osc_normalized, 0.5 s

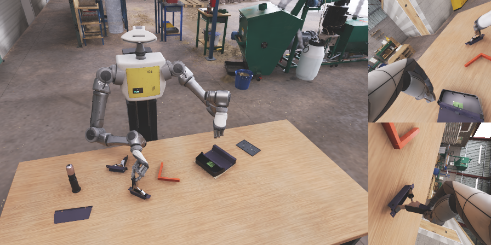R 679 -160 880, 63 -59 -51, 69 73 0, 0, tips 17 40 134, 17 61 135, 7 49 68, -11 46 60. L 613 324 1018, 0 0 -100, -90 43 0, 0, tips 19 -45 122, 20 -54 123, 7 -48 70, -11 -46 62. Base. Camera 1582 -203 1892, -77 26 -58, 30 95 4

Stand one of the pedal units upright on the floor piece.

[0.002, -0.003, -0.003, 0.000, 0.000, 0.000, 1.00, 0.012, -0.133, 0.045, -0.017, 0.114, 0.047, 0.000, 0.000, 0.000, 0.000, 0.000, 0.000, 0.000, 0.000, 0.000, 0.000, 0.000, 0.000, 1.00, 0.000, 0.000, 0.000, 0.000, 0.000, 0.000, 0.000, 0.000, 0.000, 0.000, 0.000, 0.000, 0.000, 0.000, 0.000]
